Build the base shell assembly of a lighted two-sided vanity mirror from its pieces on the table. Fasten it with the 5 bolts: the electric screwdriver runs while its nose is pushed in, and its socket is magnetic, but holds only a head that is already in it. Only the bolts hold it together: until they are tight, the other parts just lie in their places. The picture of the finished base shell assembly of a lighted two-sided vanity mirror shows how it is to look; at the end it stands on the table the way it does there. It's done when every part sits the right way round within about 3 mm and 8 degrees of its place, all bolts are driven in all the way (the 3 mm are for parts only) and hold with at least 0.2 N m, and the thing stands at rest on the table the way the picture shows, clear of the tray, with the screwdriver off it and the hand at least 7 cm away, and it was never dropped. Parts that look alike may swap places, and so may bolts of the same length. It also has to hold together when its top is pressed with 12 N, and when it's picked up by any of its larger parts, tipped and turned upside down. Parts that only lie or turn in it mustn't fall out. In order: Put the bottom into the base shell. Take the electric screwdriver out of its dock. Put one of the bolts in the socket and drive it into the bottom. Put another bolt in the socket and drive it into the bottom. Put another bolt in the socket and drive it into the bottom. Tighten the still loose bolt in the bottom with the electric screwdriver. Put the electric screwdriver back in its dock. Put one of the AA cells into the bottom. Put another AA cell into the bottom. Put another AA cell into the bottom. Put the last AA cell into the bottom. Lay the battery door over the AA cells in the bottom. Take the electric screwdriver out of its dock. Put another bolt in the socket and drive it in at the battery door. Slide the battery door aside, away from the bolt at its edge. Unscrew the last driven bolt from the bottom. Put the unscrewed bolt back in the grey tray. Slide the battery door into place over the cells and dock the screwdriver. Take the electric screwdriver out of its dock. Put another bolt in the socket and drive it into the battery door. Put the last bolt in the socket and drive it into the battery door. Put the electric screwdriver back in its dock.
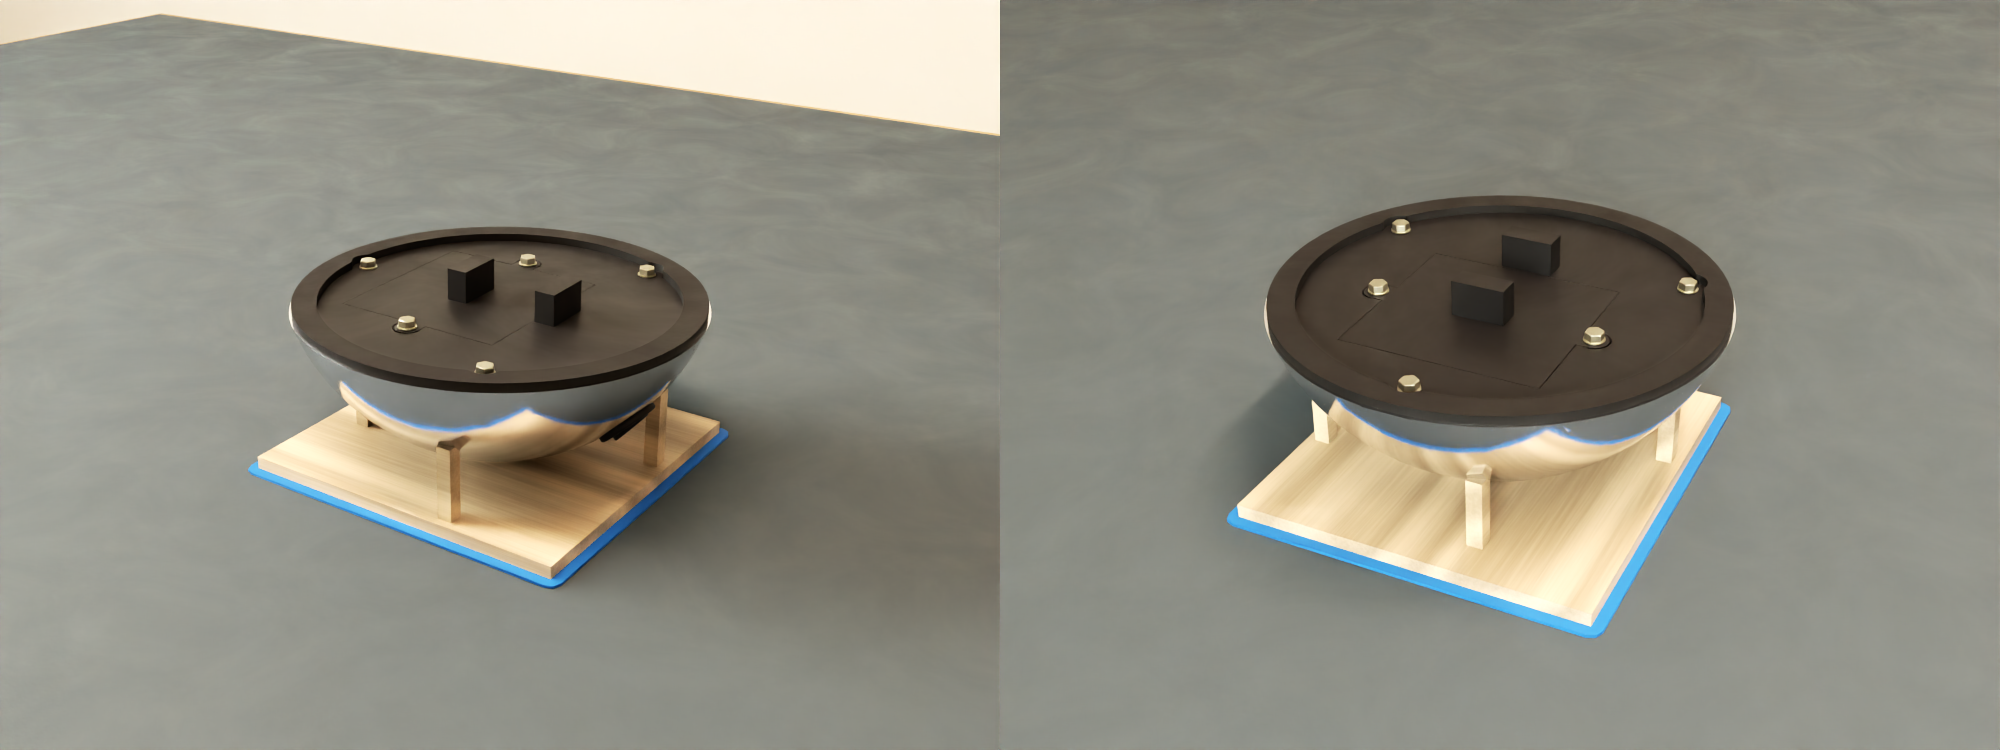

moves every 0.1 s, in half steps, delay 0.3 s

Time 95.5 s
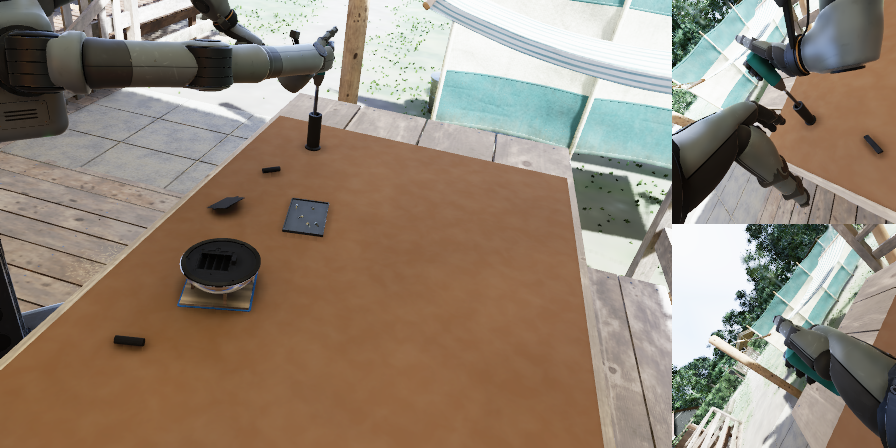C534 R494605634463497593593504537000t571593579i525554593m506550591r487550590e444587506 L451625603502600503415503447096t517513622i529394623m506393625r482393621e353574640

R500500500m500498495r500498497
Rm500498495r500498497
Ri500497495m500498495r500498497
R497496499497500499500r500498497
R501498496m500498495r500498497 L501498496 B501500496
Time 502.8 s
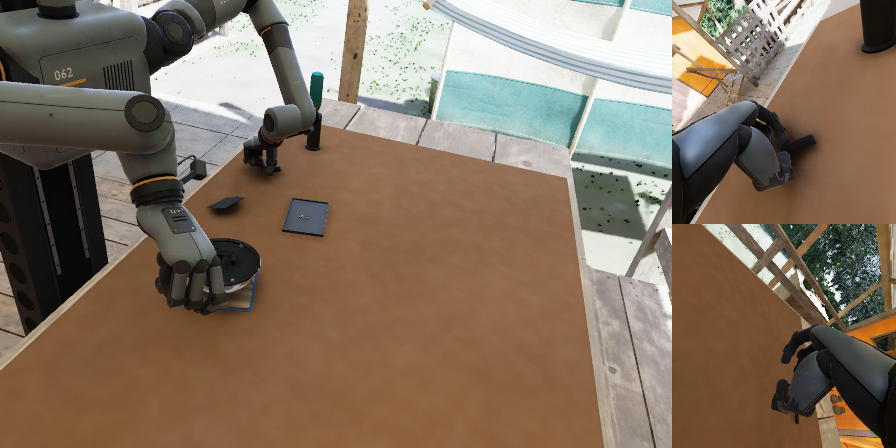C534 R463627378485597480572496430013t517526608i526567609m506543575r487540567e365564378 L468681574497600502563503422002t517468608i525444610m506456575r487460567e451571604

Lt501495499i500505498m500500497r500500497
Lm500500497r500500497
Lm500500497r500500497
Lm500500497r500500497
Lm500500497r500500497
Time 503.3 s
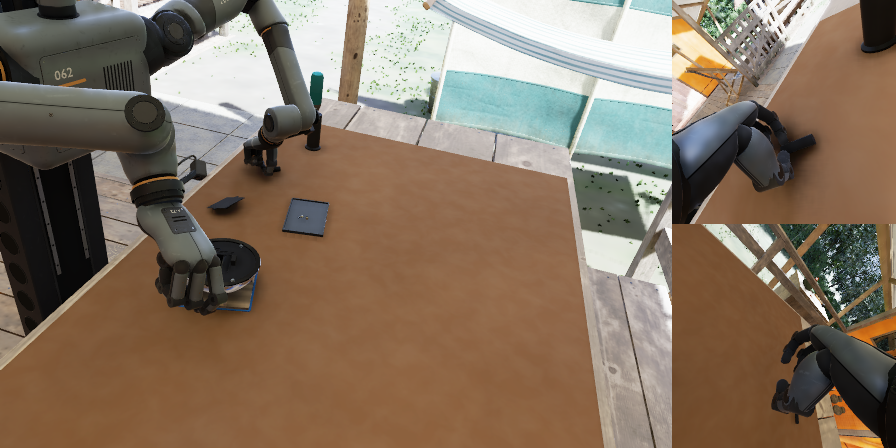C534 R463627378485597480572496430013t517526608i526567609m506543575r487540567e365564378 L468682574497600502563503422001t517468607i525444609m506456571r487460563e451571604

L500496500m500500497
L500488500m500500497r500499498
L499478498m500500497
L499468490m500499498r500499499
L496460476498498501500r500499499
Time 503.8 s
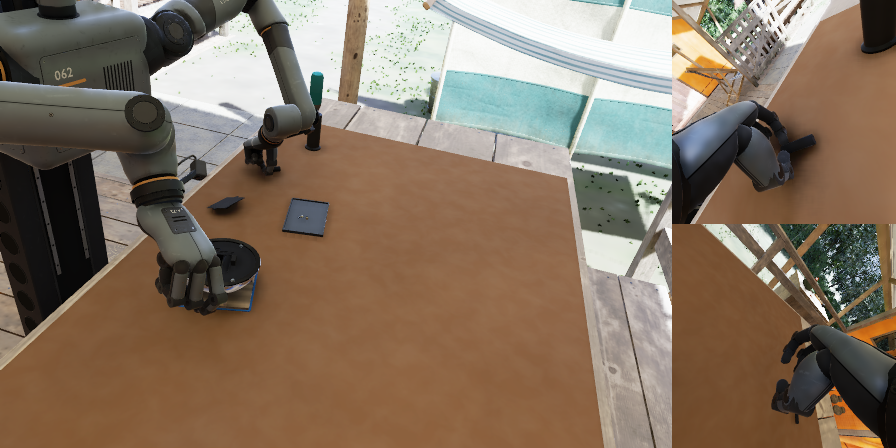C534 R463627378485597480572496430013t517526608i526567609m506543575r487540567e365564378 L468681574497600502563503422001t517468607i525444609m506456566r487460559e451571604

L495456455498494501500r500499499
L494456434497488503500r500499499
L491460416495482504500r500499499
L490466406495478504500
L490472400495476504500e547536477
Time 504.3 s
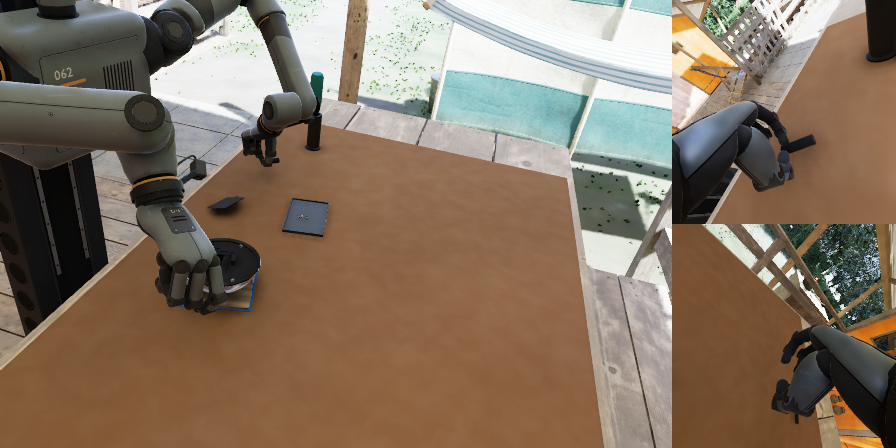C534 R463627378485597480572496430013t517526608i526567609m506543575r487540567e365564378 L467671567497600501565503424002t517468607i525444609m506455564r487458557e449567604

L489476398495476504500
L490476395493476505500
L488480394493474505500
L488482394493474505500
L487484392493474505500
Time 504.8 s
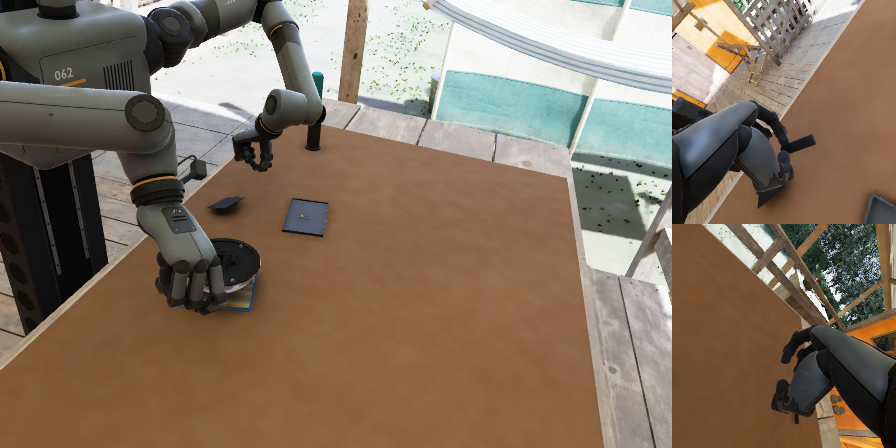C534 R463627378485597480572496430013t517526608i526567609m506543575r487540567e365564378 L465663541494600496579502439002t517468607i525444609m506455564r486457556e459575599

L487488392493474505500
L489490391492474503500
L486490390492474503500
L486492390492474503500
L489494391492472503500e529526432
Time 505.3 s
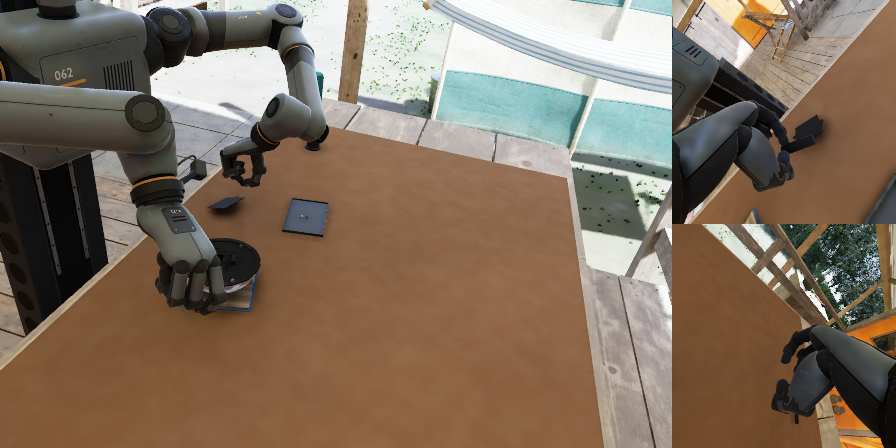C534 R463627378485597480572496430013t517526608i526567609m506543575r487540567e365564378 L462658512492599489592503460001t517468607i525444609m506455564r486457556e473587586

L488494390493472505500
L486496390493472505500
L485500393492472503500
L488500394491470503500
L490502400492470503500
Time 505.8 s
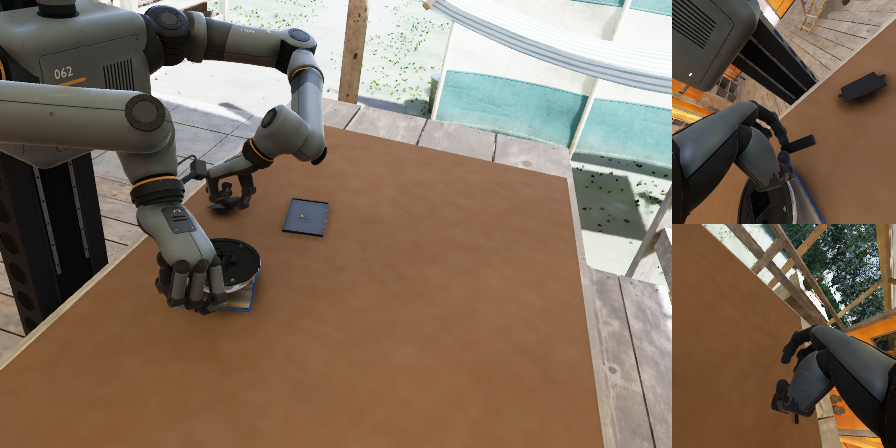C534 R463627378485597480572496430013t517526608i526567609m506543575r487540567e365564378 L458656483492598483599505484001t517468607i525444609m506455564r486457556e482596568

L490504408492472503500
L490506419492476501500
L494506434494478500500
L496508448494480502500
L498512465494486502500i500506497
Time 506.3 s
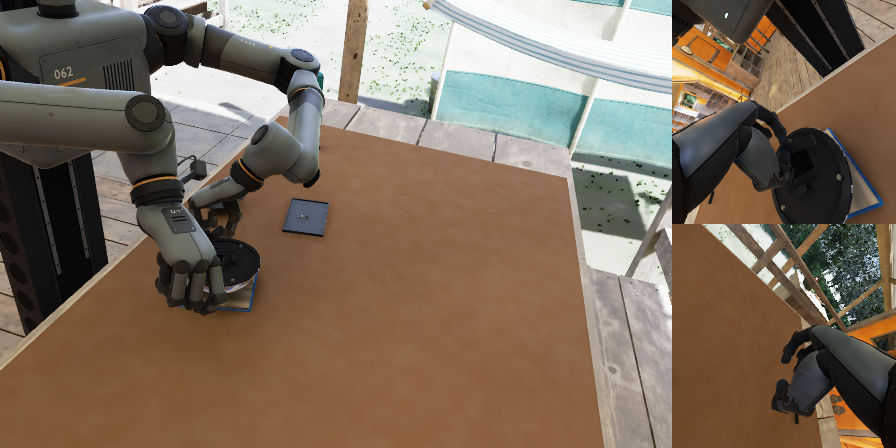C534 R463627378485597480572496430013t517526608i526567609m506543575r487540567e365564378 L455656456495597476599508509001t517468607i525444609m506455564r486457556e485602550

L496510478
L499506490497498499500
hold
hold
hold
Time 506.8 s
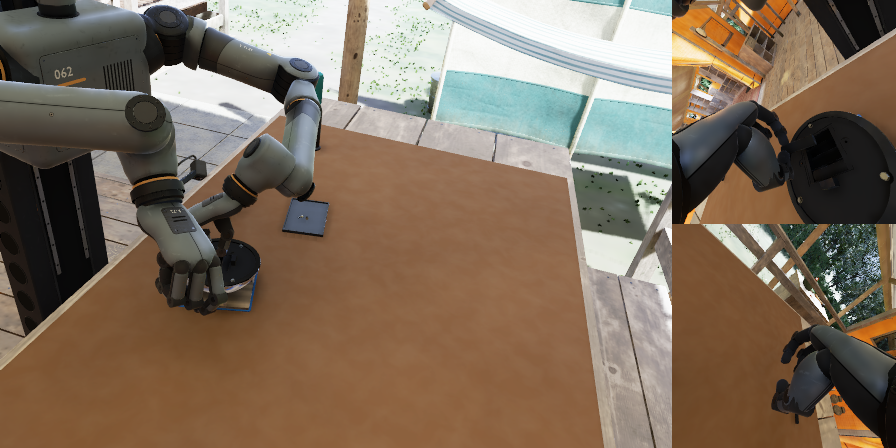C534 R463627378485597480572496430013t517526608i526567609m506543575r487540567e365564378 L453659445497596473597509521001t517468607i525444609m506455564r486457556e485605542

hold
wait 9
L501508504502498499500
L506522511
L505530515503498501500
L502526512
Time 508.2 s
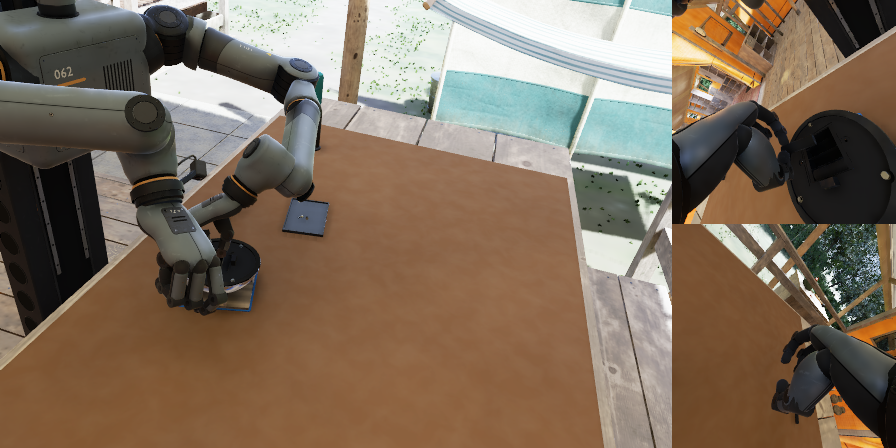C534 R463627378485597480572496430013t517526608i526567609m506543575r487540567e365564378 L453659445497596472597509521001t517468607i525444609m506455564r486457556e485605542

L500516506
hold
hold
hold
hold
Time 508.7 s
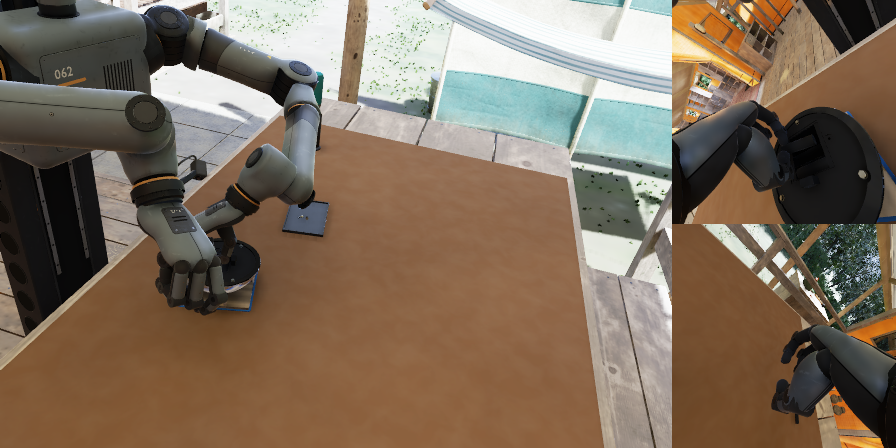C534 R463627378485597480572496430013t517526608i526567609m506543575r487540567e365564378 L454665448497596474597509522001t517468607i525444609m506455564r486457556e484608544

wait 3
L499502503
L499504503
L501506502t501496499
L501506502498502501500
L499506503
L498504501
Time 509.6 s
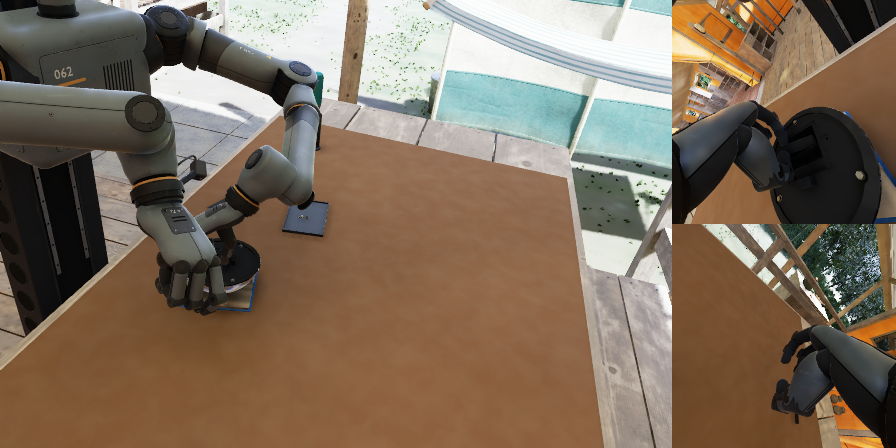C534 R463627378485597480572496430013t517526608i526567609m506543575r487540567e365564378 L454665448497596474597509522001t517468607i525444609m506455564r486457556e484608545

L500502500
hold
hold
hold
hold
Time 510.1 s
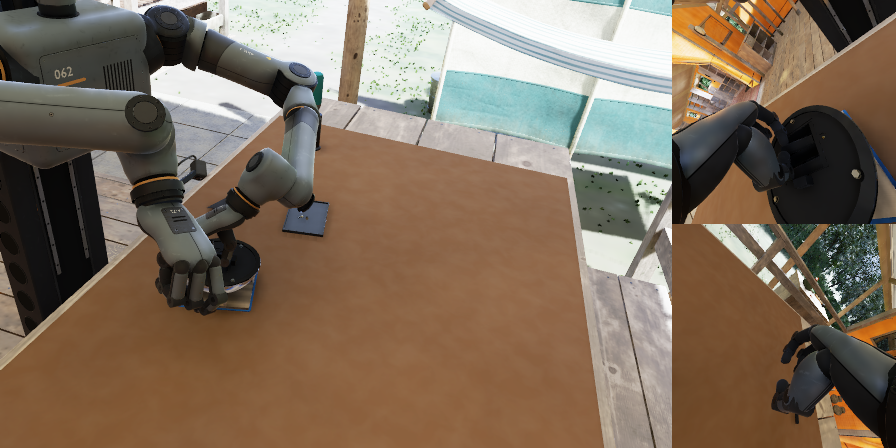C534 R463627378485597480572496430013t517526608i526567609m506543575r487540567e365564378 L454666449497596473597509521002t517468608i525445609m506455564r486457556e484609545

hold
hold
L500500500499500498500
L499502503
L499502504
L499502504
L499502503
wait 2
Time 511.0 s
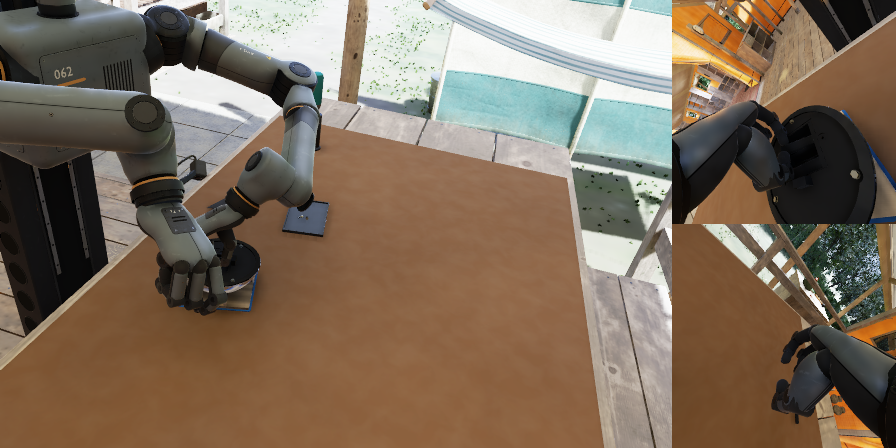C534 R463627378485597480572496430013t517526608i526567609m506543575r487540567e365564378 L454667449498596473597508521002t517468608i525445609m506455564r486457556e484608545

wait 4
Lt501497499i500503498
Lt500499500i500501500
Lt500501500i500499500
Lt500502500i500498500
Lt500502500i500497500
Lt500503500i500497500
Lt501507501i501492500m500501503r500501503
L500500500m500501507r500502506
Lm500502507r500503507
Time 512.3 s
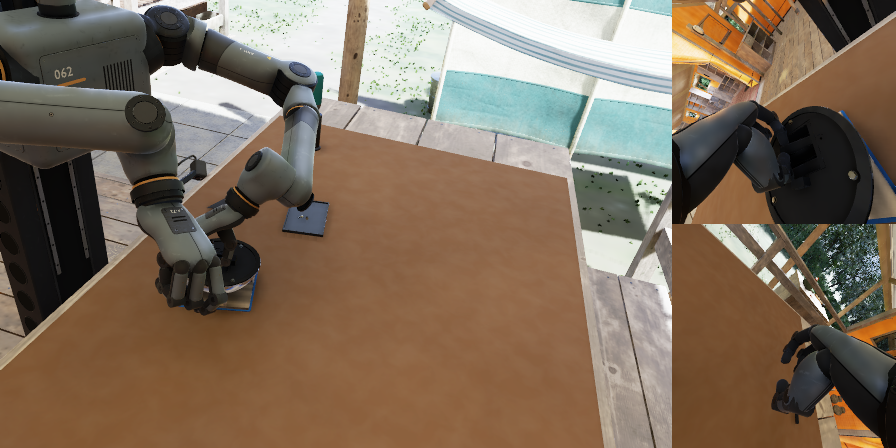C534 R463627378485597480572496430013t517526608i526567609m506543575r487540567e365564378 L454667449498596473597508521005t516470608i525442609m506455564r486457556e484609546

L503500501500498500500t501505500m500500506r500501506
L504498499t501506500i500496501m500500505r500500505
L506494492i500495501
L505488485500500500500t500507501
L508484482t499502501i500501500
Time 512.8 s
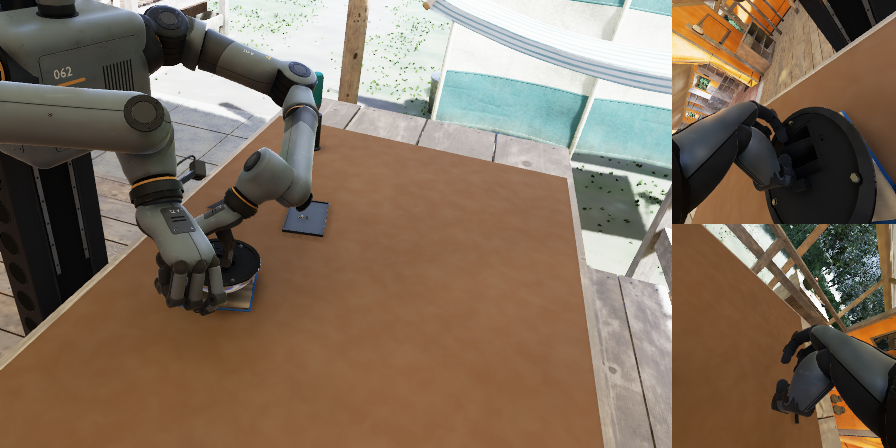C534 R463627378485597480572496430013t517526608i526567609m506543575r487540567e365564378 L454667449498596473597508521009t517473607i525438608m506457571r487460563e484608546

L505488483t499495499i499508497m500500499r500500499
L501494491t501485495i499515493m500500497r500500497
Lt502480492i499517490
Lt499503502i500498503m500500502r500500502
Lt499505504i500497506
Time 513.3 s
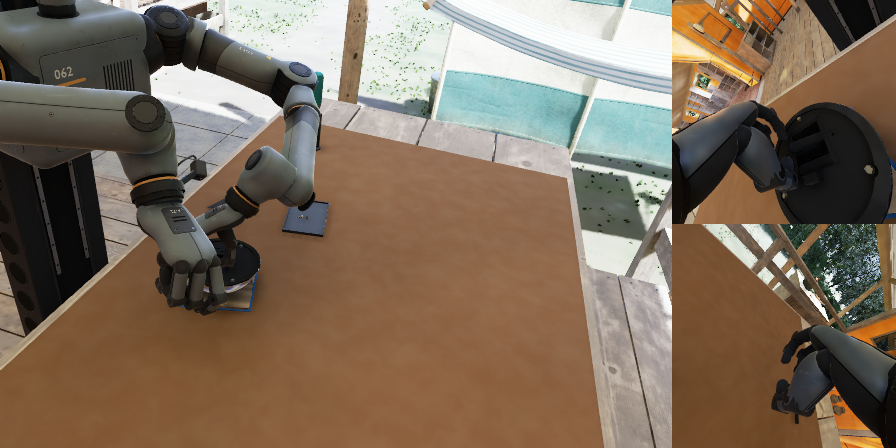C534 R463627378485597480572496430013t517526608i526567609m506543575r487540567e365564378 L455665446498596473597508522013t518476608i526436609m506457574r487460566e484608542

Lt499506504i500498506
Lt500499501
Lt500495500i500505500
Lt500494500i500504500
Lt500494500
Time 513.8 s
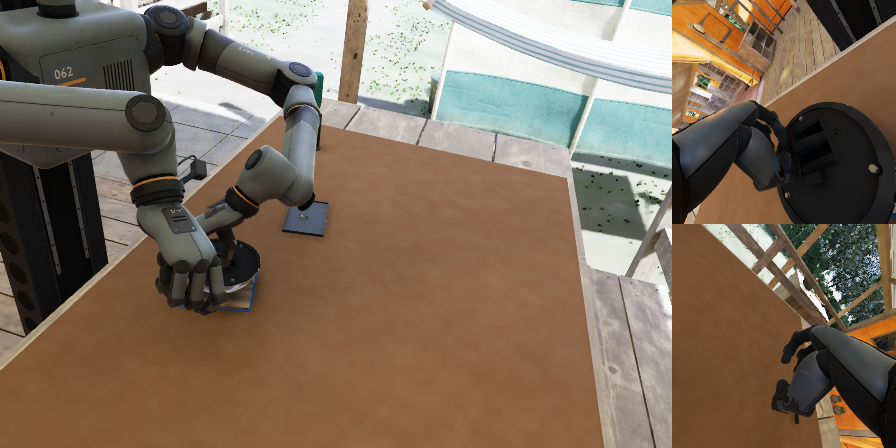C534 R463627378485597480572496430013t517526608i526567609m506543575r487540567e365564378 L455664446498596473597508522002t518469608i525445609m506457575r487460567e484608542

Lt500496500
Lt500496500i500501500
Lt500496500
Lt500500499
Lt501494497i500507496m500500498r500500498
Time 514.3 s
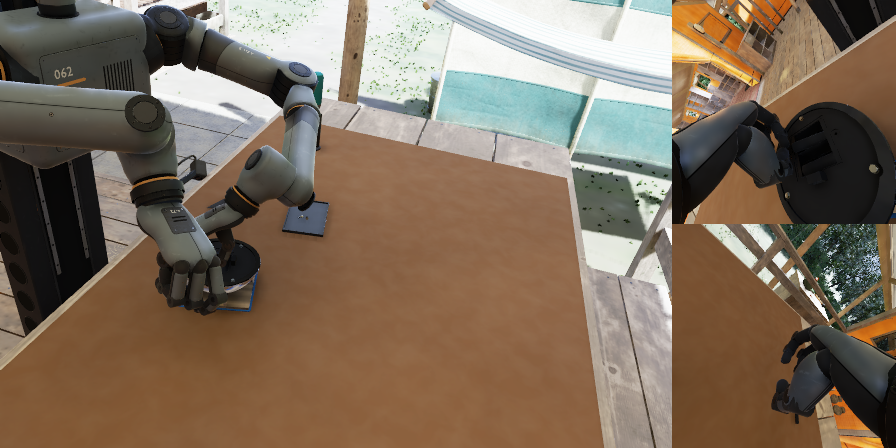C534 R463627378485597480572496430013t517526608i526567609m506543575r487540567e365564378 L455664446498596473597508522000t518462608i524449609m506457575r487459567e484608542

Lt502487492i499513490m500500497r500500497
Lt504480487i499518485m500500497r500500497
Lt504481488m500500497r500500497
Lm500500497r500500497
Lt504487494i499511492m500500497r500500497
L504500501t505490495i500509494m500500497r500500497
L506500500t505490495i499510493m500500497
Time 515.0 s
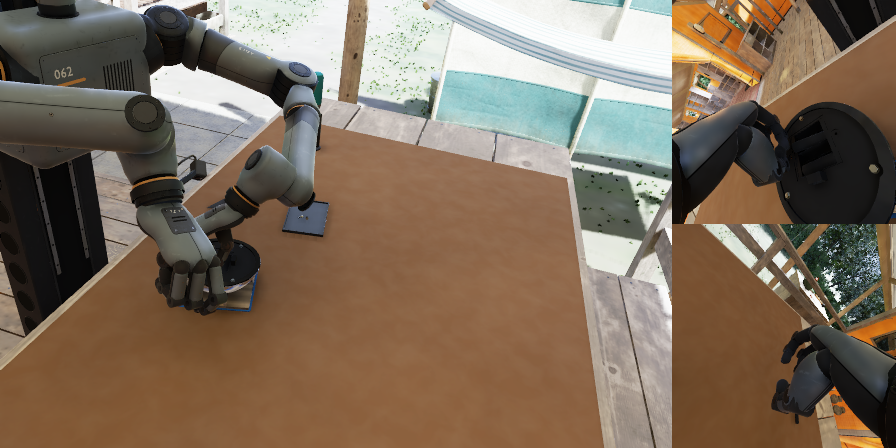C534 R463627378485597480572496430013t517526608i526567609m506543575r487540567e365564378 L455664446498596473597508522000t515458606i524452607m506456572r487459564e484608542

L507500502t505491496i500508495r500499498
L505502502t504492496m500499499r500499499
L503502503t504493497i499506496r500499500
L501504504t504494497i500505496m500500501r500500501
L499504504i500506496
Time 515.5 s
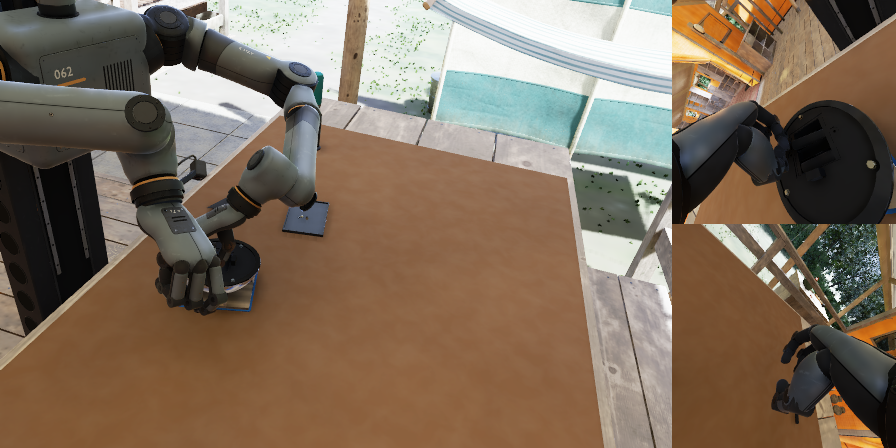C534 R463627378485597480572496430013t517526608i526567609m506543575r487540567e365564378 L456664446498596473597508522000t515457606i524452608m506456567r487459559e484608542

L499504504t504491495i499508494r500500501
L499506504t504487493i499512491
L499506504t504488493i499511492m500500499r500500499
L500508506
L501508508t504493496i499507495
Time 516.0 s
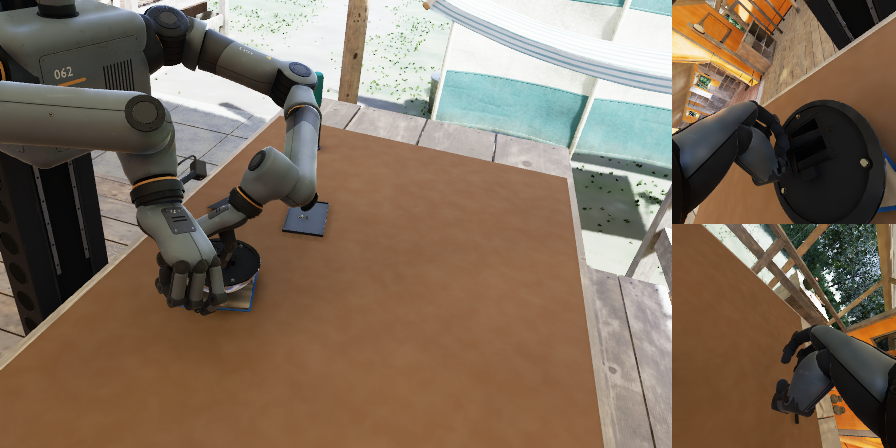C534 R463627378485597480572496430013t517526608i526567609m506543575r487540567e365564378 L456665446498596473597508522000t515458606i524451608m506456568r487459560e484608543

L501510508t505490495i499510494
Lt505488494i499511493
L501510508i499511492
Lt504492496i499507495
Lt504495498i499506497
Lt504494497i499507496m500500501r500500501
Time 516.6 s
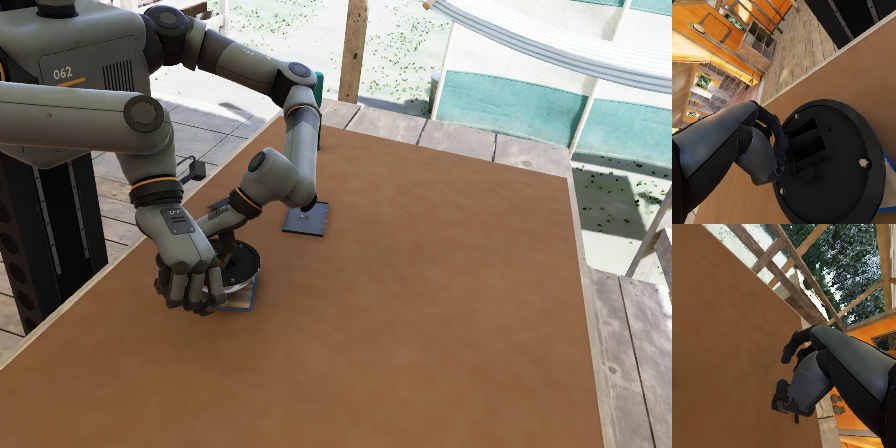C534 R463627377485597480572496430013t517526608i526567609m506543575r487540567e365564378 L456665446498596473597508522000t514456606i524452607m506456567r487459559e484608543

Lt504492496i499508494
Lt504495497i500506496
Lm500500501r500500501
L499496496498502501500t504493496i499507495
L498492494t504491495i499509494
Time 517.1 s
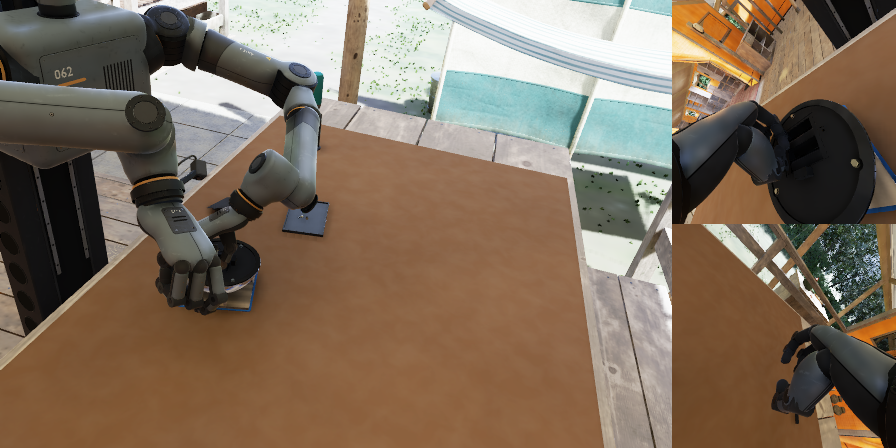C534 R463627378485597480572496431013t517526608i526567609m506543575r487540567e365564378 L456667448498596473597508522000t514457606i524451608m506456568r487459560e484608544

L495484493t504493496i500506495m500500501r500500501
L495476493t503496499i500502498m500500503r500501503
L495470491t503506501i501493501m500500506r500501505
L495468491t501513503i501486501r500501505
L494478496t501516501i501484501
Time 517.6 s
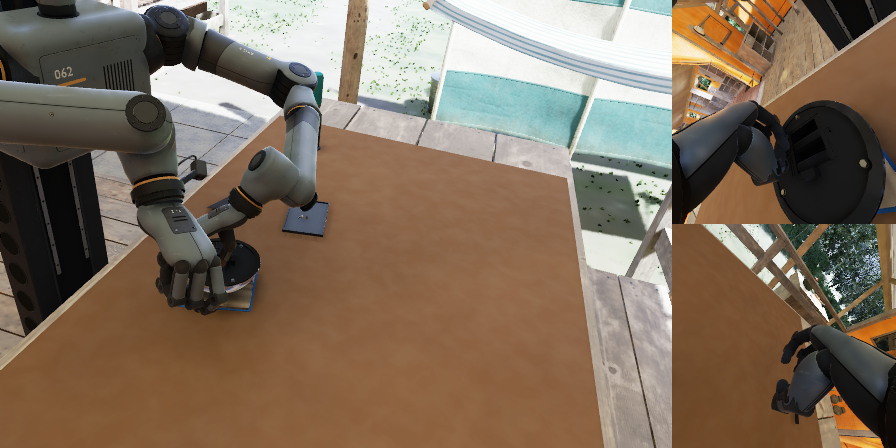C534 R463627378485597480572496431013t517526608i526567609m506543575r487540567e365564378 L456664446497596472597509521000t515457606i524452608m506456569r487459561e484608543

L497492499t501512501
Lt501507500m500500501
Lt501503500i500498500
hold
hold
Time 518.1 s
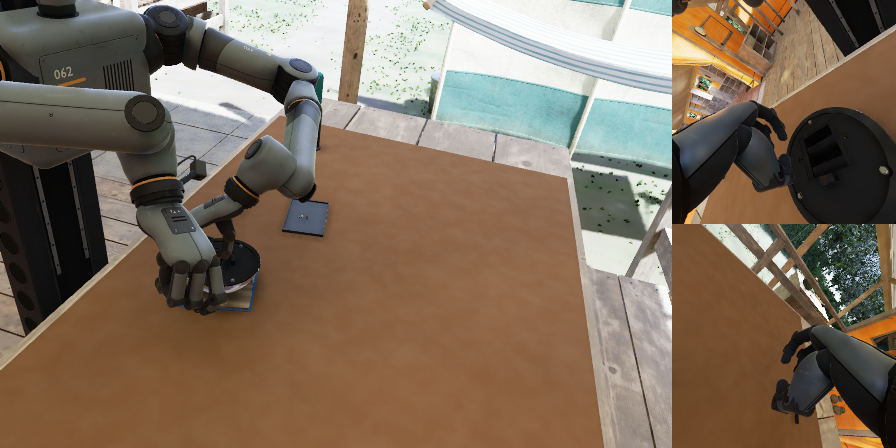C534 R463627378485597480572496430013t517526608i526567609m506543575r487540567e365564378 L454659445497596472597509521011t517473608i526434609m506456574r487460567e485605542

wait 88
L501498502
R489494493500502500500 L502486506
R477486483500504500500 L506472511
R460490470500508500500 L514462522
R445500458502510499500 L522458537
R432512448502512499500 L531456551
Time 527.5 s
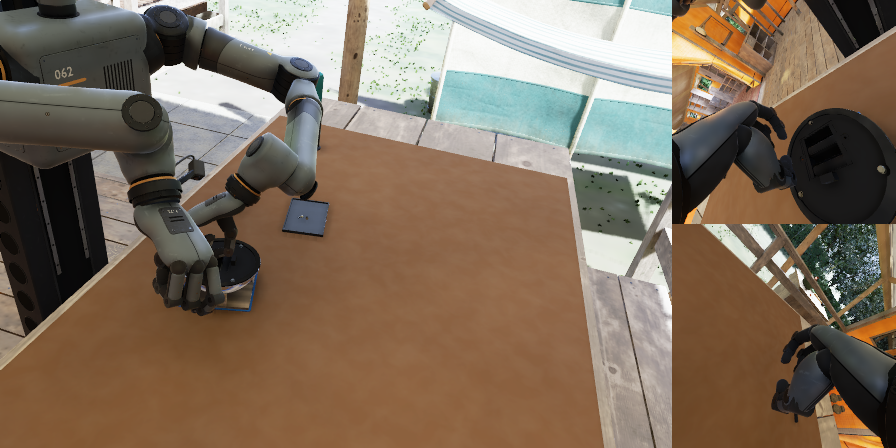C534 R461626377485597480571496430013t517526608i526567609m506543575r487540567e364564378 L455657446497596472597509521013t517475608i526433609m506456575r487460567e485605543

R426518441501514502500 L537454561
R421522439501514502500 L544456569
R416526439500514500500 L545458573
R416530439500512500500 L547460577
R416532439500512500500 L548462576
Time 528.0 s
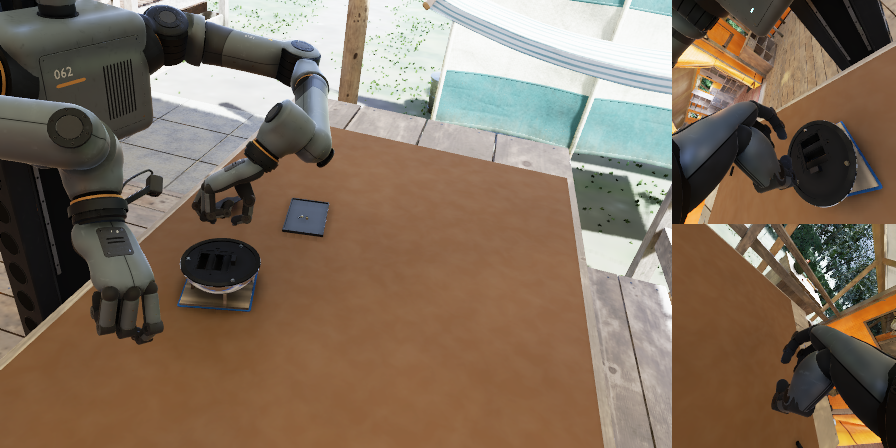C534 R445628363483597482563497423013t517526608i526567609m506543575r487540567e349564379 L463645458498596472597508521013t517475608i526433609m506456575r487460567e486599554

R418534438500514500500 L548466574
R420534437500514500500 L545470571
R420534437500512500500 L543474566
R421534439500512500500e463504522 L538478559
R421534439500512500500 L531480551
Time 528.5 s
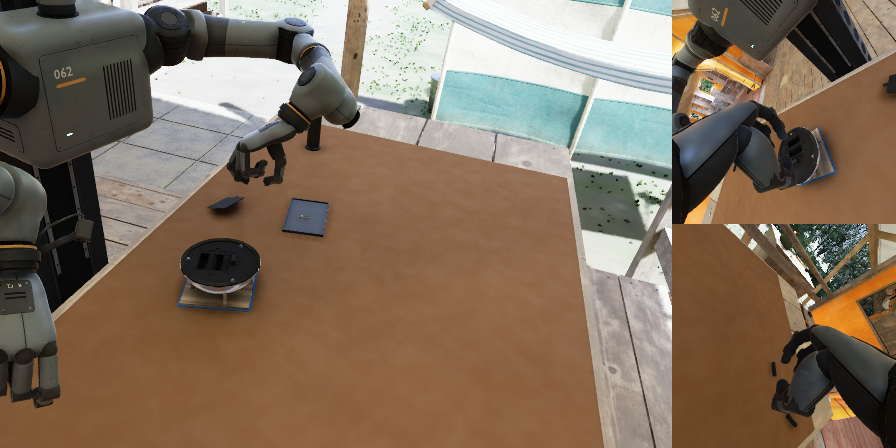C534 R422637345481597485553497415013t517526608i526567609m506543575r487540567e331564385 L475635479498596472597509521013t517475608i526433609m506456575r487460567e481591573

R423534438500512500500 L526484542
R420538437500512500500 L520488533500500500500
R423536438500512500500 L515492524
R423538440500512500500 L509494514
R422538441500512500500 L504498505
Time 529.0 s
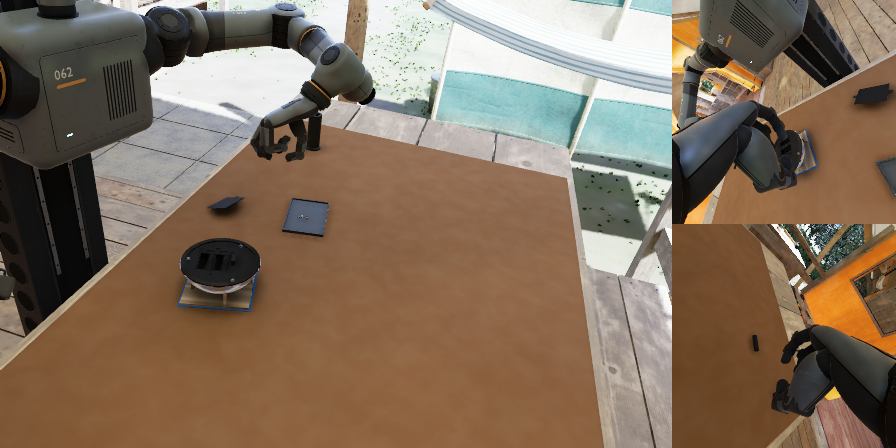C534 R401646328480597487543497410013t517526608i526567609m506543575r487540567e322565391 L483629493497596472597509521013t517475608i526433609m506456575r487460567e475586584

R422540441500512500500
R422540441500512500500
R425540444499510498500
R427540445499510498500
R433540450498512501500
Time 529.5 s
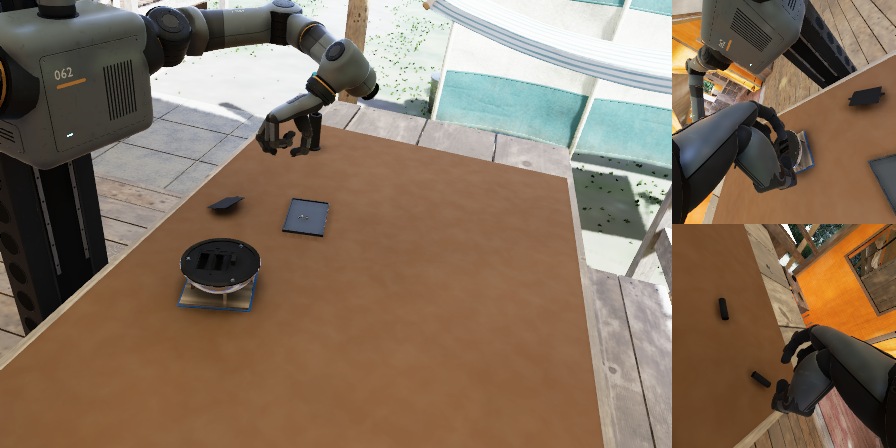C534 R377658309478597491532498405013t517526608i526567609m506543575r487540567e321565391 L485628496497596472597509521013t517475608i526433609m506456575r487460567e474584586

R441538453498510501500
R452534462500508500500
R460530472500506500500
R472528480
R482524485
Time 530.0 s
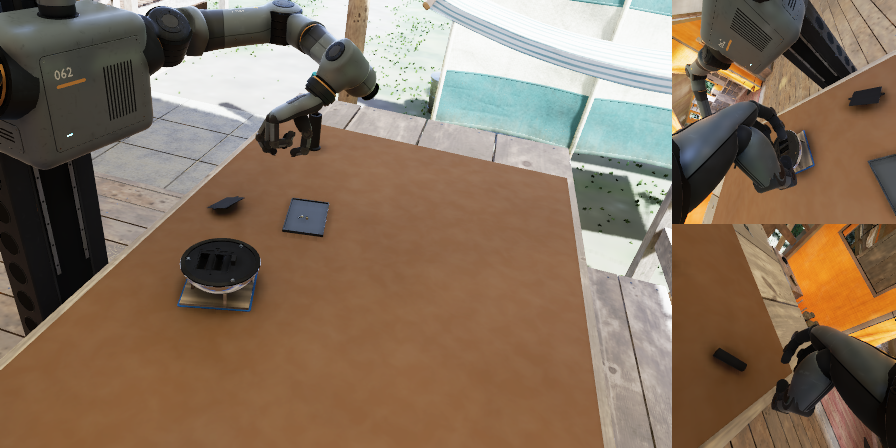C534 R361668297478597493524498403013t517526608i526567609m506543575r487540567e326568387 L485628496497596472597509521013t517475608i526433609m506456575r487460567e474584586

R491516493
R497506497
hold
hold
hold
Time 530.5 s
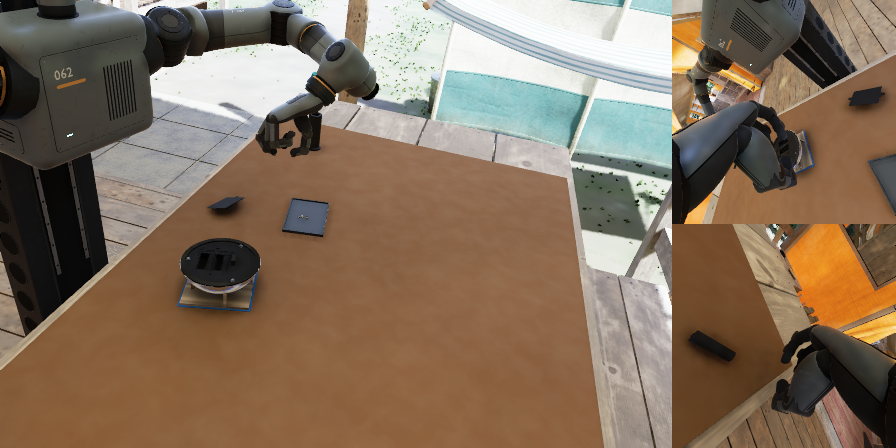C534 R356674292478597493522498402013t517526608i526567609m506543575r487540567e330571384 L485628496497596472597509521013t517475608i526433609m506456575r487460567e474584586

R500500500500502500500
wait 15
R503500501
R515500507502500495500
R531500515505500490500
R544502522507500485500
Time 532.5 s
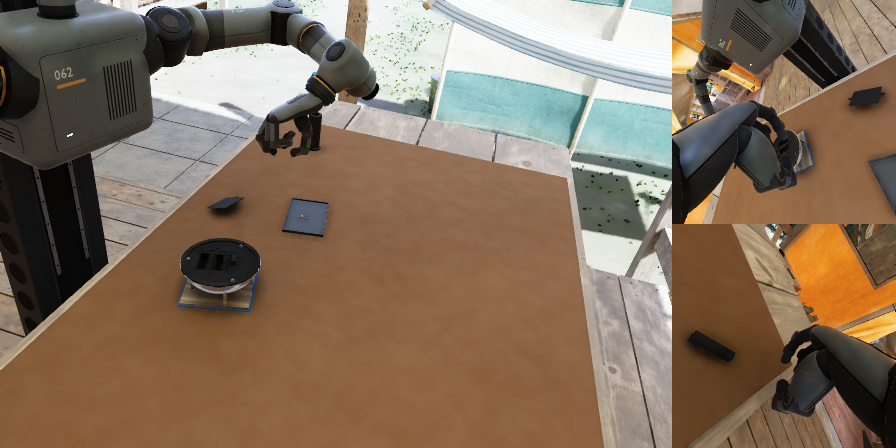C534 R356674292478597493521498402013t517526608i526567609m506543575r487540567e330571383 L485628496497596472597509521013t517475608i526433609m506456575r487460567e474584586

R554506527508502480500
R551510524510502480500
R545512520510502480500
R531514516507502485500
R519514510504500488500
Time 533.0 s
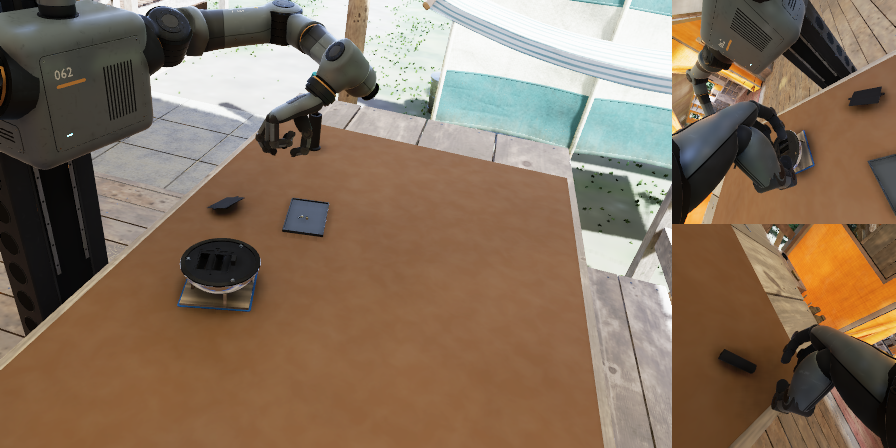C534 R367675298490599499520501402013t517526608i526567609m506543575r487540567e330571384 L485628496497596472597509521013t517475608i526433609m506456575r487460567e474584586

R508510504504500492500
R503504501
hold
hold
R500500500
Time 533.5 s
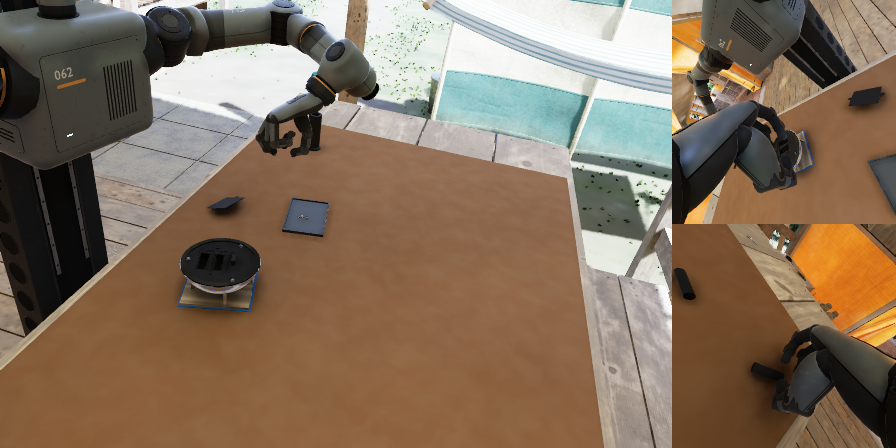C534 R373678300501600505519505402013t517526608i526567609m506543575r487540567e331573383 L485628496497596472597509521013t517475608i526433609m506456575r487460567e474584586

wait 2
R500502500
R500506500
R500510500
R499512498
R497510499
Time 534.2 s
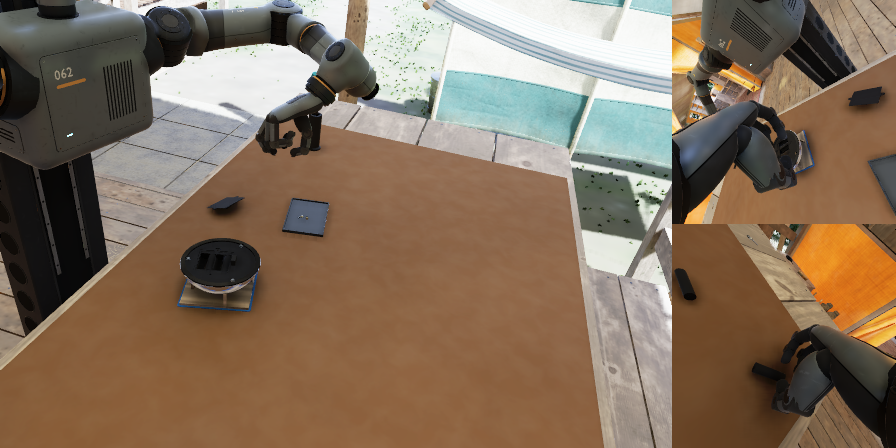C534 R373679301501600505520504402013t517526608i526567609m506543575r487540567e331573383 L485628496497596472597509521013t517475608i526433609m506456575r487460567e474584586

hold
R500500500
hold
hold
hold
Rt500503500i500497500
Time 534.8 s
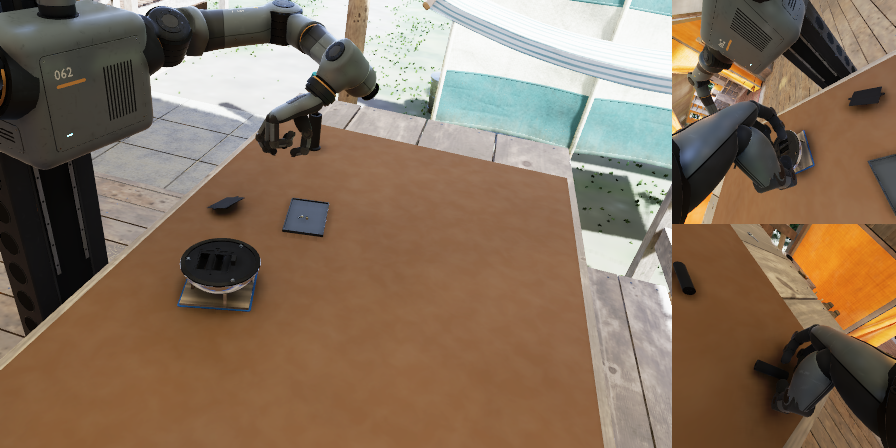C534 R373681300501600505520504402013t517526608i526567609m506543575r487540567e332574382 L485628496497596472597509521013t517475608i526433609m506456575r487460567e474584586

Rt500505500i499495500
hold
Ri499495500
Ri499495500
Rt500501500i499495500
Rt500497500i500495500
Ri500495500
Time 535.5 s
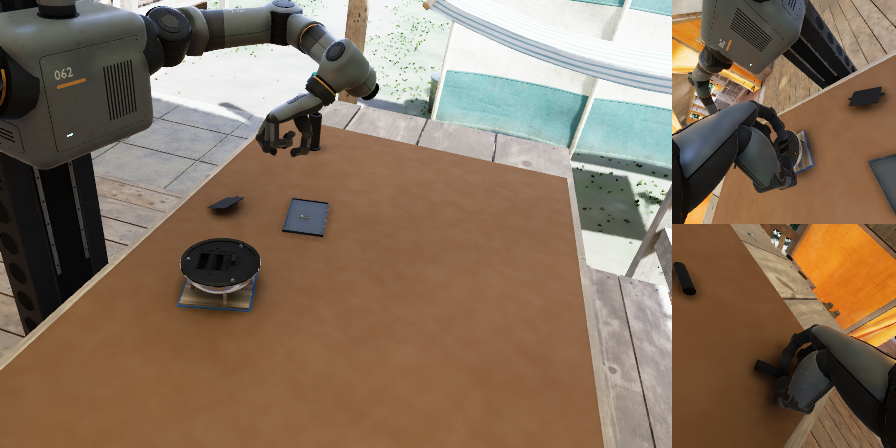C534 R373681300501600505520504402005t517530608i525561609m506543575r487540567e332574382 L485628496497596472597509521013t517475608i526433609m506456575r487460567e474584586

Ri499495500
Ri500497500
Rt500503499i500499498m500500499r500500499
Rt501506498i500498497m500500497r500500497
hold
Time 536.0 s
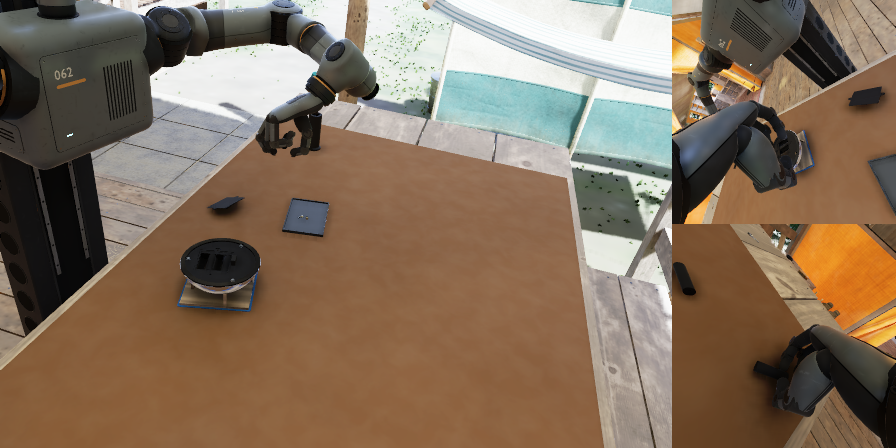C534 R373681300501600505520504402004t517528608i524553609m506543575r487540567e332574382 L485628496497596472597509521013t517475608i526433609m506456575r487460567e474584586

Ri500495498m500500497r500500497
Rt500504499m500500497r500500497
Rm500500497r500500497
Rm500500497r500500497
Rm500500497r500500497
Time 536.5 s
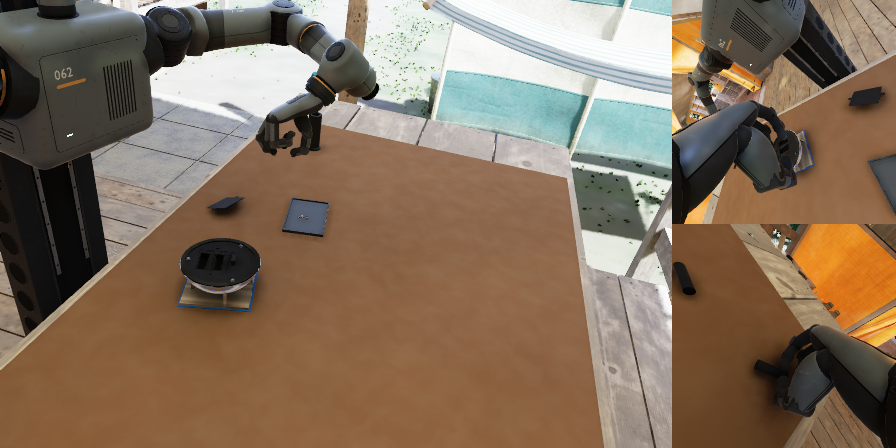C534 R373681300501600505520504402002t518530607i525554609m506544571r487541563e332574382 L485628496497596472597509521013t517475608i526433609m506456575r487460567e474584586

Rm500500497
Rm500500497r500501498
Rm500500497r500501498
Rm500501498
R500494500r500501499
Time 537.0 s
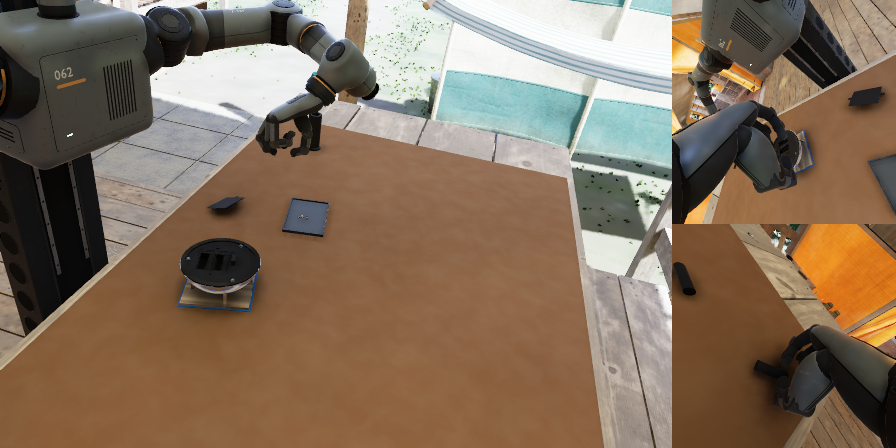C534 R373681300501600505520504402002t517530608i525554609m506544566r487541559e332574382 L485628496497596472597509521013t517475608i526433609m506456575r487460567e474584586

R500484500m500501499
R505472507r500501499
R510464516
R520460531500496500500
R531460546501492502500
